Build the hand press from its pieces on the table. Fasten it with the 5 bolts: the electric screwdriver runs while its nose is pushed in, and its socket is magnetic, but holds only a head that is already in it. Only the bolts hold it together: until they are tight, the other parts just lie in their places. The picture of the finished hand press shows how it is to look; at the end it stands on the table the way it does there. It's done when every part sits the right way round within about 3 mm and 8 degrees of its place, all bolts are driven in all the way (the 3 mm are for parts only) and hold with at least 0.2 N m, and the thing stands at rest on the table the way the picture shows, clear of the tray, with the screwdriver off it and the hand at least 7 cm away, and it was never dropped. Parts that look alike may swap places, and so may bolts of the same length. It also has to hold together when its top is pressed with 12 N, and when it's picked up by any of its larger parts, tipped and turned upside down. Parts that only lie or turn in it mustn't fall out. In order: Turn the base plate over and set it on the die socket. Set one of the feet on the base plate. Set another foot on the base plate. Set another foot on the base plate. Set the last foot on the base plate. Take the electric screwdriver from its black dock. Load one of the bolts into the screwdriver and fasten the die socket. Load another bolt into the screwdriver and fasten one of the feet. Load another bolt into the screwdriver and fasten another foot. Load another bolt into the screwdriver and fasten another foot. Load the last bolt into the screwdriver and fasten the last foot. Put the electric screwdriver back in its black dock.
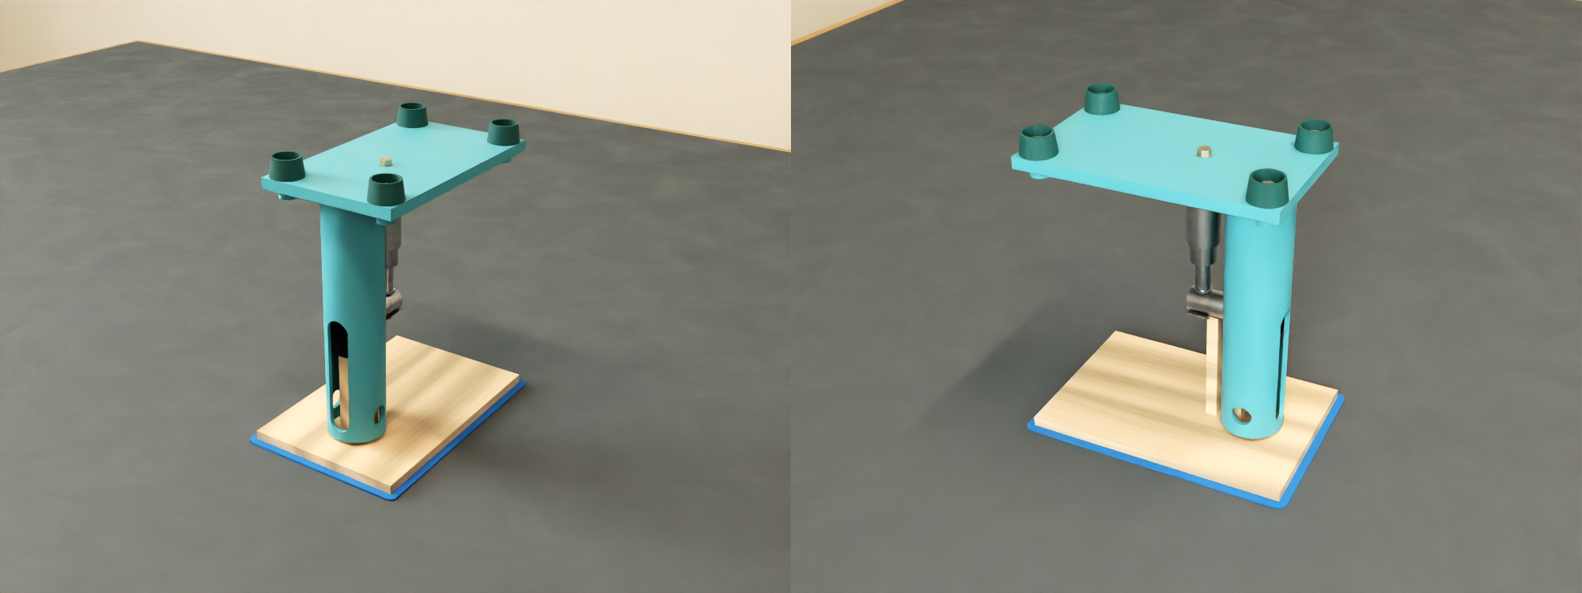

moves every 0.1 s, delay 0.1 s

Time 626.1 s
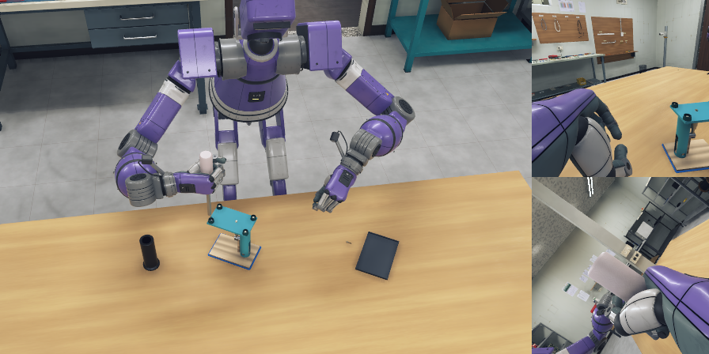C546 R482754514562497579579497438000t535563603i520537569m506536568r491533563e415787558 L544793511445583491517523596003t518466607i518440608m506457574r490460566e614784599

L508509500501500496500
L516516500501500492500
L524523499502499488500
Rr499509492 L528527499502499486500
L531530498502499485500
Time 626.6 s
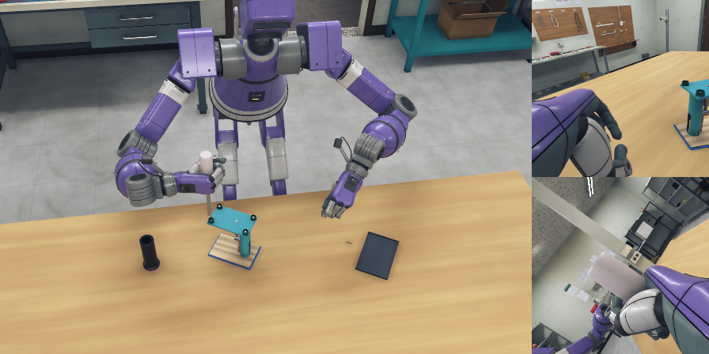C546 R482754514562497579579497438000t535563603i520537569m506536568r491532563e415787558 L553802511457590492519518596003t518466607i518440608m506457574r490460566e615782600

L532532499502499485500
L532532500502499485500
L532531501502499484500
L531531501502499484500
L526531500501499486500
